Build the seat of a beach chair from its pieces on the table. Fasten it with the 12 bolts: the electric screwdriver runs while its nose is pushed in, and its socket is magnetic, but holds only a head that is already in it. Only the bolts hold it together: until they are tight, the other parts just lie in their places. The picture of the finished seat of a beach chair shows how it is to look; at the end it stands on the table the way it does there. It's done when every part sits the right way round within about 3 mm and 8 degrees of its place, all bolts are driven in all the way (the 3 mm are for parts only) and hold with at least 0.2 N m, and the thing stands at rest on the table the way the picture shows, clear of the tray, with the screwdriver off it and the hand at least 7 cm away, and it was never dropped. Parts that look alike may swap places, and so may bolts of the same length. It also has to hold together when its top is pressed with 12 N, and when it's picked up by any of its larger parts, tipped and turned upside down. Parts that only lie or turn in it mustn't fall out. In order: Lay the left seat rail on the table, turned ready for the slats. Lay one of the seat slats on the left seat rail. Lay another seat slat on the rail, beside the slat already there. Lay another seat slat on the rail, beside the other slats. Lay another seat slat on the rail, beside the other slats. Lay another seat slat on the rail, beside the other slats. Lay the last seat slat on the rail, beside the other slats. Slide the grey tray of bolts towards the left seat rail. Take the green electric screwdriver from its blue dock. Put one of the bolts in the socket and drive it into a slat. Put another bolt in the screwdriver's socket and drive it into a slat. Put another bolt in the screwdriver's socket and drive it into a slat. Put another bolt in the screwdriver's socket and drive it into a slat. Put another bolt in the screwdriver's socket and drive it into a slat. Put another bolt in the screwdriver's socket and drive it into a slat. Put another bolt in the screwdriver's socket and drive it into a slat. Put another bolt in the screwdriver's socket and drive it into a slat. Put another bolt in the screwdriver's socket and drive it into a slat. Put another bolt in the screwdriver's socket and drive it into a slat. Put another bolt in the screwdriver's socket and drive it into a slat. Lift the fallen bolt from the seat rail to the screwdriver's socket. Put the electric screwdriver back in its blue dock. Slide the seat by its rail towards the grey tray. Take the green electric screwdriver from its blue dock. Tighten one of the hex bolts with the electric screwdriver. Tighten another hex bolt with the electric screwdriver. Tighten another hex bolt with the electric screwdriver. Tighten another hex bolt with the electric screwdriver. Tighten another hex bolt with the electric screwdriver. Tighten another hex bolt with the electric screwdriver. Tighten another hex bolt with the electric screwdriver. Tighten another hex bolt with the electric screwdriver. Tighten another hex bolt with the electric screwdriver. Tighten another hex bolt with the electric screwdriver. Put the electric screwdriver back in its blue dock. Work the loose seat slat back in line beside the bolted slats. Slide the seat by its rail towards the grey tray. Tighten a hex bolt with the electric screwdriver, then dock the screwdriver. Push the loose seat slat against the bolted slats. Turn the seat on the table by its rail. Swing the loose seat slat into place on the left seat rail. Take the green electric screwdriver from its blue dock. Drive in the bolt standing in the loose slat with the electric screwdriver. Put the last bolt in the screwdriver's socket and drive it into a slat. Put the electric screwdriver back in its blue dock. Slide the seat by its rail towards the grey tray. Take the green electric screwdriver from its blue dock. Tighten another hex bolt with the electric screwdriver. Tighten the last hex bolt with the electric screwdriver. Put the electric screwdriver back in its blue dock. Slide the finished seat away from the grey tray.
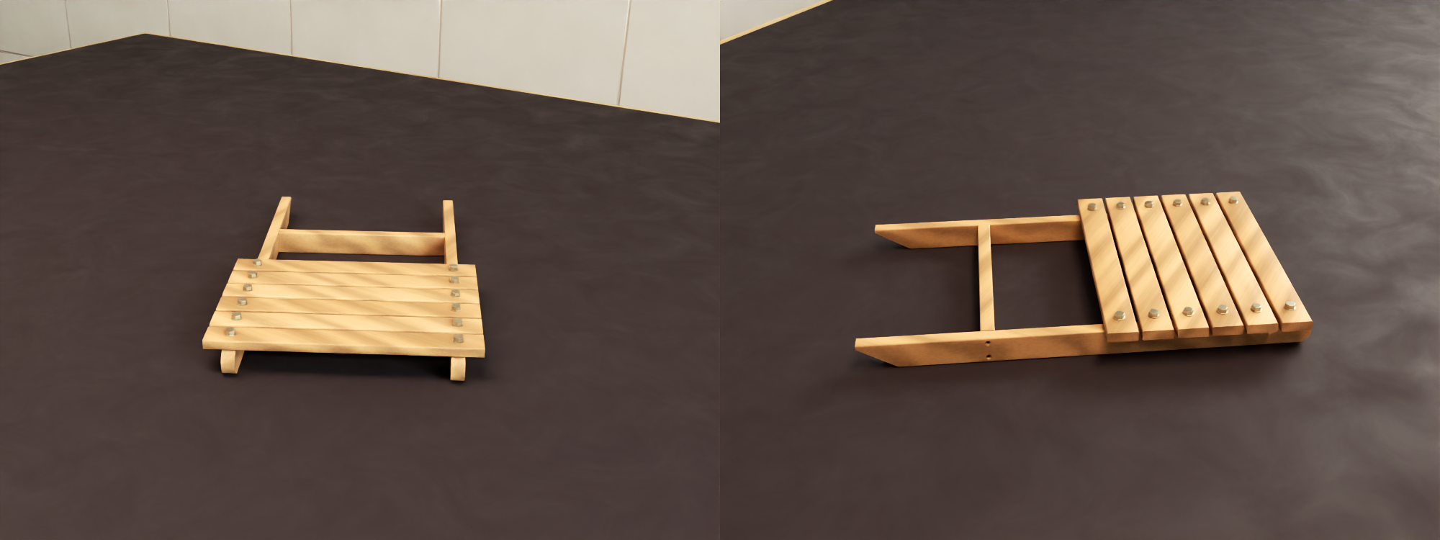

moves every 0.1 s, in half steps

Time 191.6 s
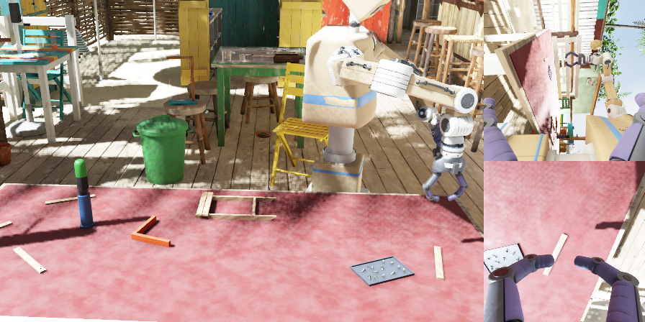C522 R648672588500600500600500506026t500478630i500521630e600581589 L694672719470501405500400499126t500601626i500398628e683627816

R478546414497552499500
R478556422497544499500
R483564443499530498500
R487568461499516498500
R493568481497506499500
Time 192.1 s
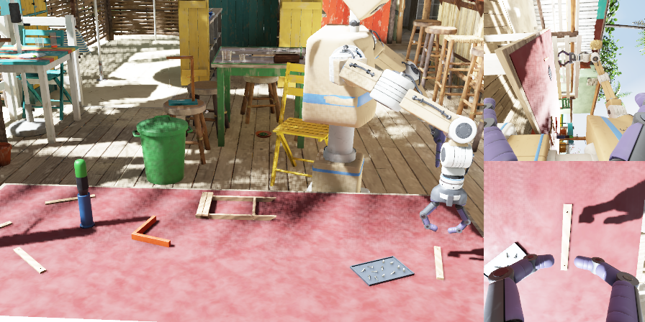C522 R643688569499600500596501472026t500478630i500521630e602589589 L694672719470501405500400499126t500601626i500398628e683627816

R497564495
R499550503
R498534504
R498516504
hold
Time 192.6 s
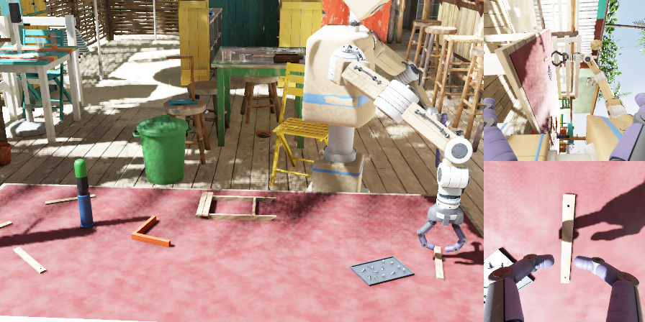C522 R643700568499600499596500471026t500478630i500521630e605596591 L694672719470501405500400499126t500601626i500398628e683627816

hold
hold
hold
R499496503
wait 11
R499506503
R502524503
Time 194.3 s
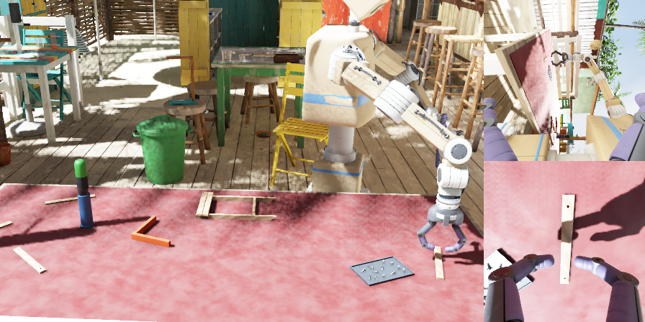C522 R643701568500600499596500471026t500478630i500521630e606597591 L694672719470501405500400499126t500601626i500398628e683627816

R504534502500498500500
R501532502
R501522502
R499510503
hold
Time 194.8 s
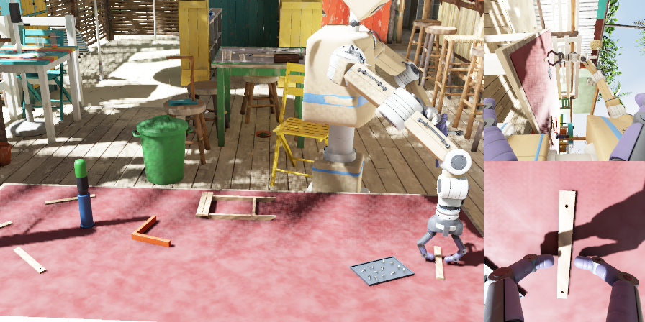C522 R644709568499600500596500472026t500478630i500521630e610602594 L694672719470501405500400499126t500601626i500398628e683627816

hold
hold
hold
R498500504
R498504504
R498504504
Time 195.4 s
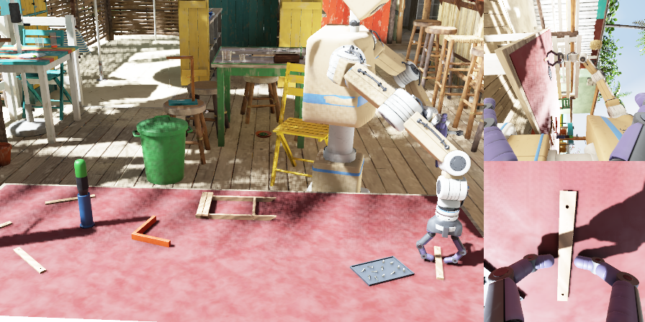C522 R644710568499600499596500472026t500478630i500521630e610603594 L694672719470501405500400499126t500601626i500398628e683627816

R499504503
R501504502
R499502503
R499500503
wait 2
Ri500500501
Rt500502500i500498501
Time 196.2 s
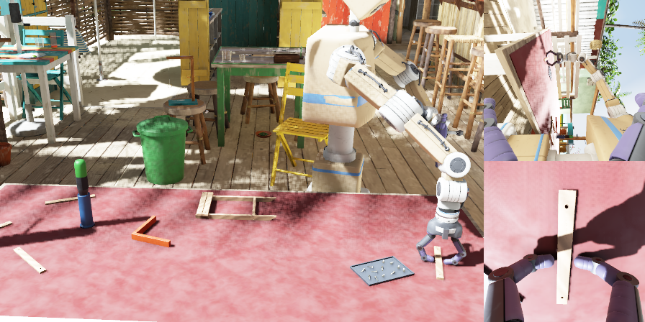C522 R644711568499600499596500472026t500478630i500521630e610604594 L694672719470501405500400499126t500601626i500398628e683627816

Rt500505500i500496500
Ri500495500
Ri500495500
Rt500503501i500496501
Ri500496501
Rt500498500i500499500
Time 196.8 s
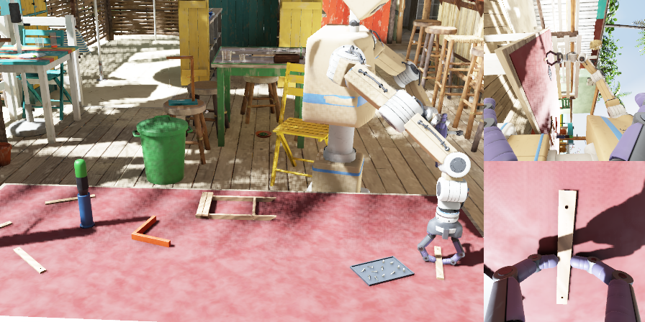C522 R644711568500600499596500472015t500484630i500515631e610604594 L694672719470501405500400499126t500601626i500398628e683627816

R497500502t500503497i500492496
Rt500508494i500486491
Rt500511493i500482489
Ri500484490e498514501
Rt500512494i500482490
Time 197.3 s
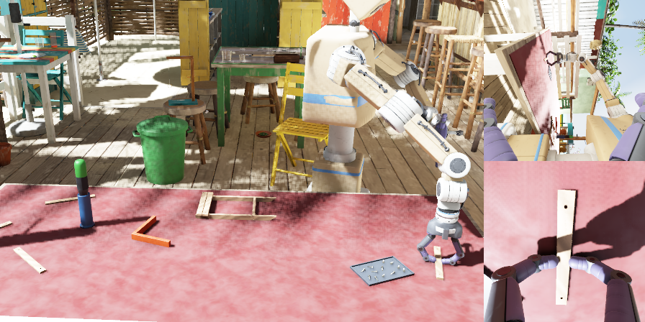C522 R644711568499600499596500472013t500484629i500513629e610605594 L694672719470501405500400499126t500601626i500398628e683627816

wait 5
Ri500481489
hold
R498496501 L497498499t500495504i500506504
R499478503 L493498483t500488510i500514509
R498454504 L487498461t500488510
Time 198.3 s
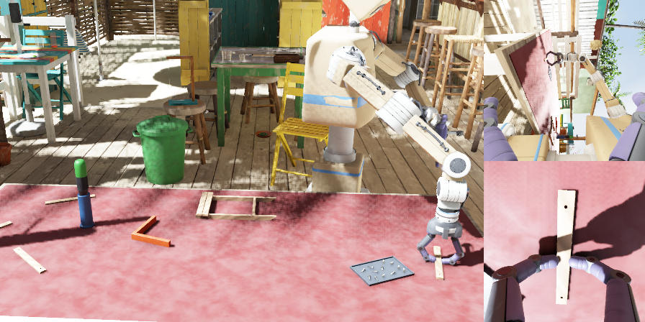C522 R644710568499600499596500472013t500484629i500513630e609605594 L694672718470501405500400499126t500597630i500403632e683627816

R500430507500498500500 L478498439t500488510i500512508
R501416513500494500500 L470498425t500488508i500510506
R503414526500486500500 L469498419t500488508i500513509
R505418541500476500500 L472496419t500489507i500513508
R509430559501468502500 L476498431t500491504i500512505
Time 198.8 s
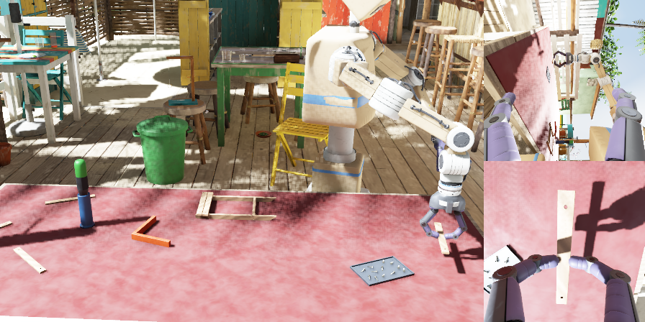C522 R645690573500600499598499482013t500484629i500513630e600593589 L687672698469500405500400500126t500578644i500421644e684631803

R515444574501462502500 L480498445t500492502i500514503
R520458586501458502500e514476504 L484498456t500493501i500512501
R524468593501456502500 L487498470t500495500i500512500
R524478597501454502500 L491498484t500495500i500511500
R523484595503452501500 Lt500491500i500511500
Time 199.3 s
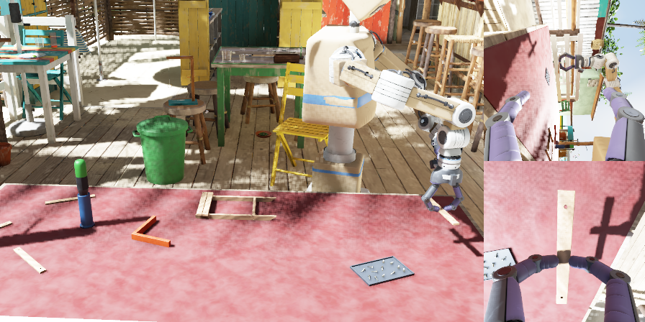C522 R650681594500600498598500519012t500484629i500513630e603588590 L683672687469500405500400500110t500567646i500440647e683633795

R523486595503450501500 Lt500491500i500511500
R523484595501448502500 Lt500491500i500511500
R525484594500448500500e558486524 Lt500493500i500511500
R524486593502450499500 Lt500493500i500511500
R522486594502450499500i500481488 Lt500492500i500511500
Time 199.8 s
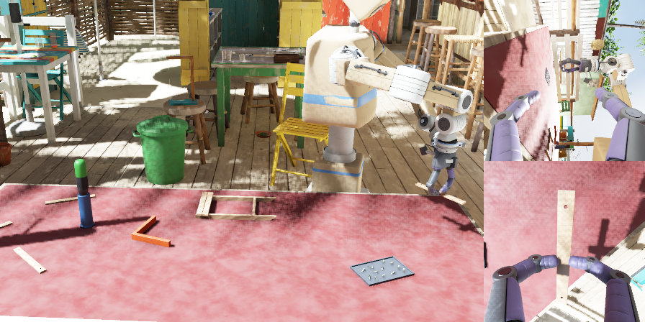C522 R657678618501600499580500561012t500484629i500513630e615585595 L683672687470501405500400499081t500554647i500456647e683632795

R519488593501450502500 Lt500492500i500512500
R522488594501454502500 Lt500491500i500512500
R524488593500456500500 Lt500491500i500511500
R523488595502458499500e564488555 Lt500491500i500506500
R522488594502464499500e564474562 Lt500490499i500504499
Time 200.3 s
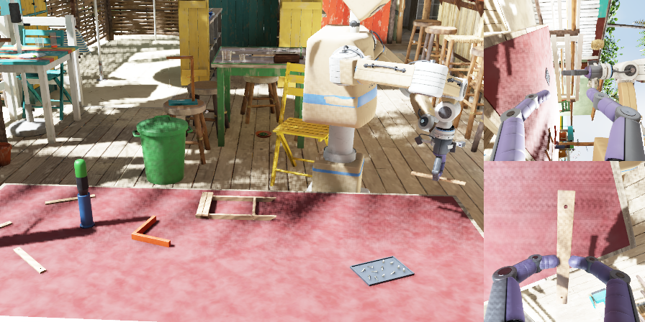C522 R663675641501600499548500588012t500484629i500513630e632583606 L683672687470501405500400499052t500541647i500472647e683632795

R521488592500468500500 Lt500488499e501502497
R519490588500474500500e553486568 L497498499t500495500i500502500
R515490582500484500500 L493500483t500496499i500510498
R518484571502492499500 L489492465t500490497i500520494
R512490553 L480498454t500481494i500528489
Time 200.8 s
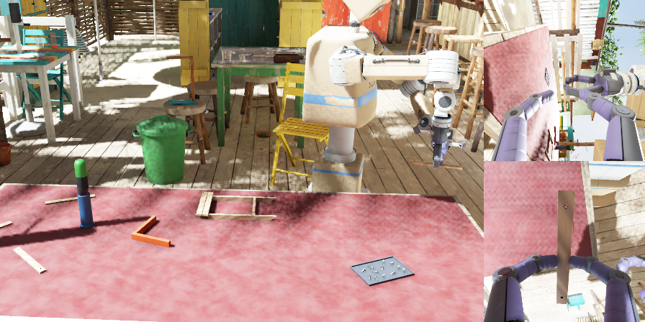C522 R669673663501600499530501595012t500484629i500513630e645579623 L682672684469500405500400500031t500529645i500481645e683633792

R508494537 L482500453t500498501i500493502
R503496521 L483498459
L486496469
L494496485
hold
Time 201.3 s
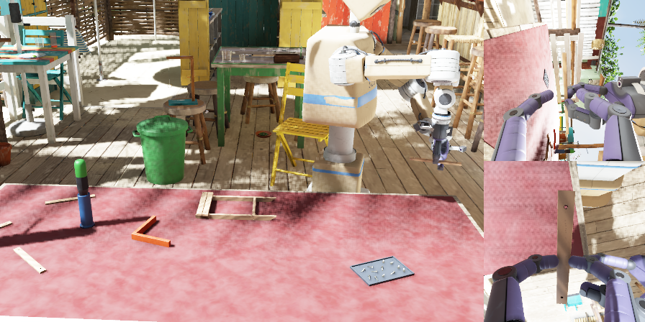C522 R670672668501600500530500595012t500484629i500513630e647580627 L679672675469500405500400500033t500526646i500476646e681635785

L498496501
Li500499500
hold
hold
Ri500481487
Rt500511494
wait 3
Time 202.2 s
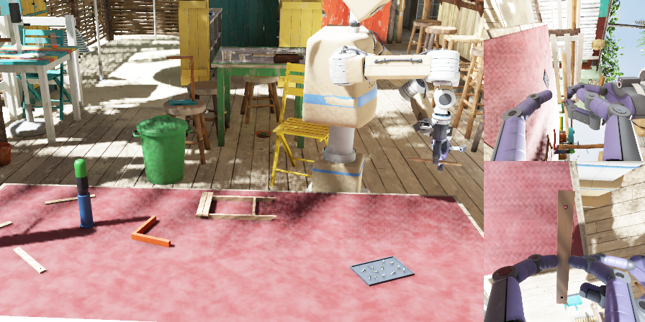C522 R670672668501600500530500595012t500484629i500513630e647580627 L679672674470501405500400500036t500527646i500474647e681634785

hold
L496498498
L492498482
L487496466
L486496464
L488498472500498500500
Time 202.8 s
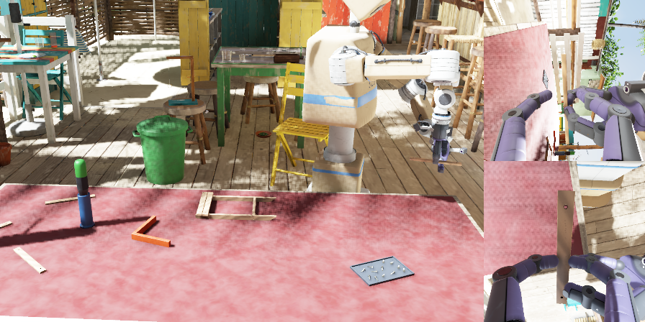C522 R670672668501600500530500595012t500484629i500513630e647580627 L678672669469500405500400500036t500527646i500474647e679635780

L494498485
hold
hold
Lt500495500i500505500
hold
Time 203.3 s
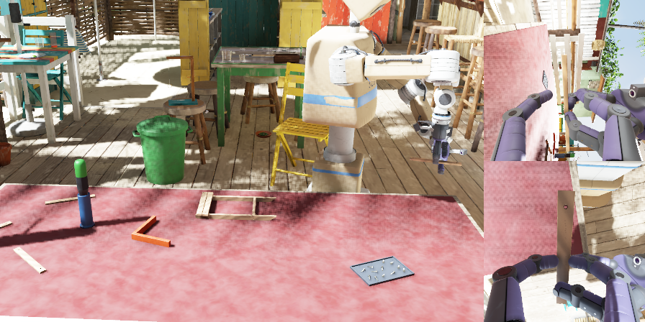C522 R670672668501600500530500595012t500484629i500513630e647580627 L677672667470500405500400500035t500526646i500475647e679636778

Lt500495500i500505500
Lt500495500i500505500
Lt500497499i500504499
Lt500490497i500515495
Lt500483493i500525489
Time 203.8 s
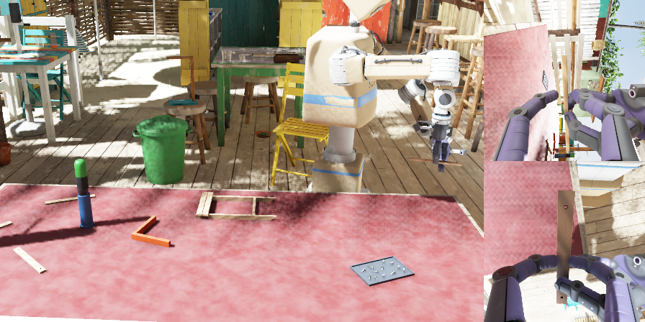C522 R670672668501600500530500595012t500484629i500513630e647580627 L677672667470500405500400500011t500515644i500487644e679636778

Lt500483493i500525489
Lt500491497i500513495
Lt500484493i500521489
Lt500483492i500522488
Lt500482491i500523487
Li500524487
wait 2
Rt500510495i500483489 Lt500482491
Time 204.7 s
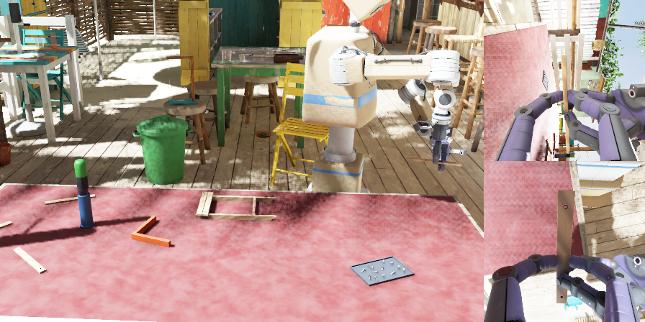C522 R670672668501600500530500595012t500484630i500513630e647580627 L677672667470500405500400500000t500510644i500494643e679636778

Rt500505498i500492496 Li500524486
R498498501t500499500i500501500
R498500501t500497500i500503500
Rt500495500i500505500
Rt500492501i500509500
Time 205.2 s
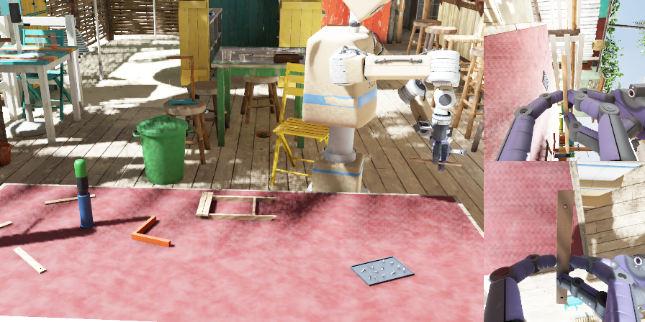C522 R670673668501600500530500595019t500480630i500516630e647580627 L677672667470500405500400500000t500510644i500493643e679636778

Rt500495500i500507500
Rt500499500i500504500
hold
hold
hold
R497480499
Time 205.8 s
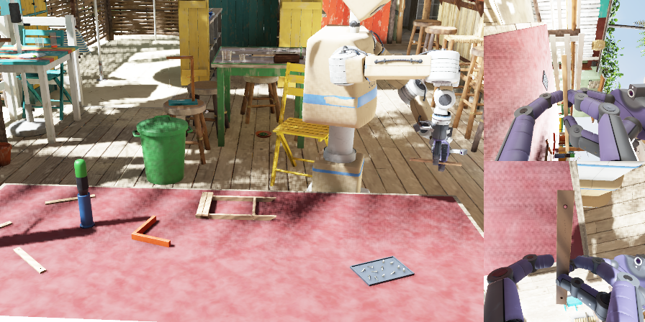C522 R670673668501600500530500595027t500478630i500521630e647580627 L677672667470500405500400500000t500510644i500493643e679636778

R496456498e494456501
R490434483
R483424463e466438469
R476438435
R472458415
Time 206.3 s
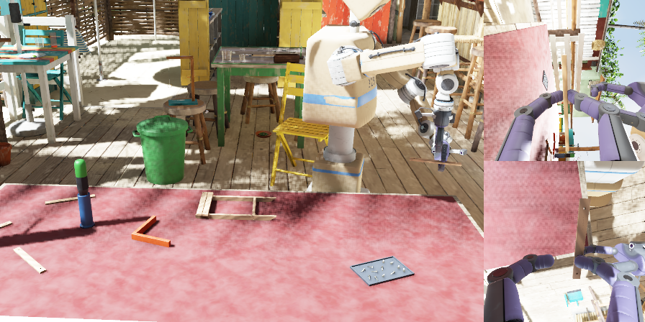C522 R668658660501600500530500595027t500478630i500521630e640567620 L677672667470500405500400500000t500510644i500493643e678636778

R471476413
R475484424e449478456
R480488445
R486490464
R491492480
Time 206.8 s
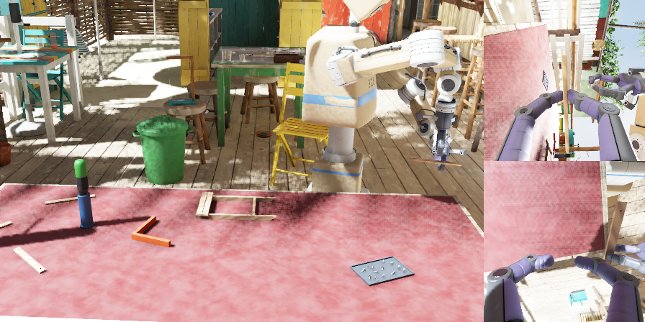C522 R662654642501600500530499595027t500478630i500521630e627564608 L677672667470500405500400500000t500510644i500493643e679636778

hold
R498498501
hold
hold
hold
B498499496
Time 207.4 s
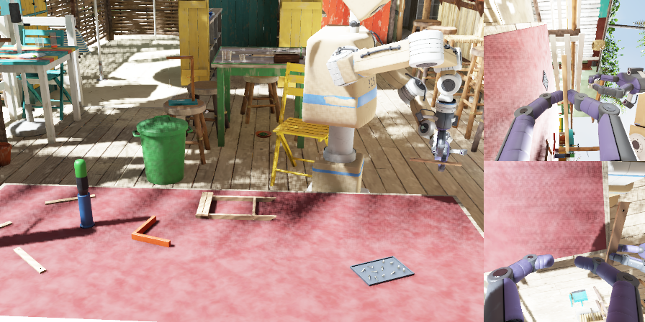C522 R662654642501600500530500595027t500478630i500521630e626564607 L677672667470500405500400500000t500510644i500493643e679636778

B492497486
B485494473
B478491461
B472488449
B466486438
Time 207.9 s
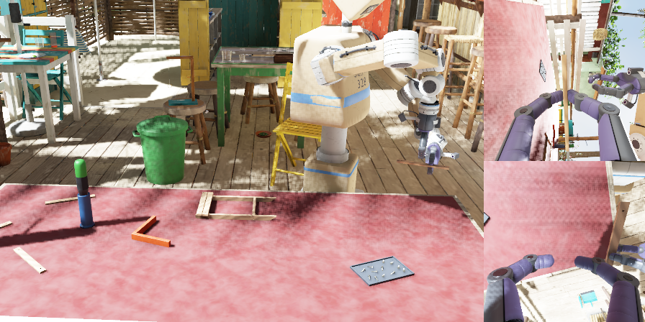C522 R643654635501600500540500592027t500478630i500521630e603563604 L660672658460500408500400500000t500510644i500493643e674636768

B461485430
B457485425
R498496504 B456484423
B455483420
B456483420
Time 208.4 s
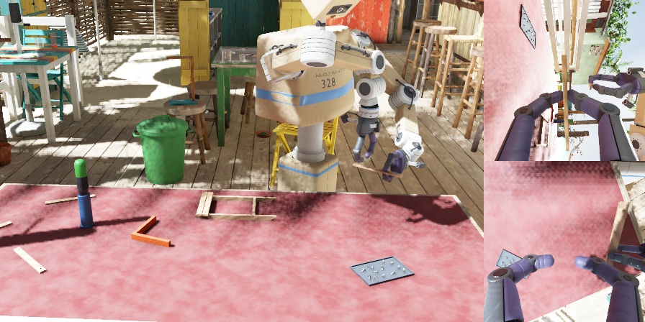C522 R592654627501600500563500577027t500478630i500521630e546563608 L616672644437500423500400500000t500510644i500493643e659636747

B459485426
B461486431
B467487441
L502496503 B473489450
B479491462
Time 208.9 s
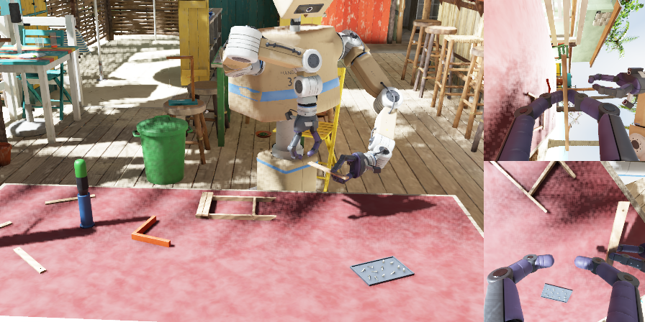C522 R549654631501600500580500561027t500478630i500521630e501564623 L576672643421500439500400500000t500510644i500493643e641636732

B485494474
B493497488
B497496492
B497491485
B494485472
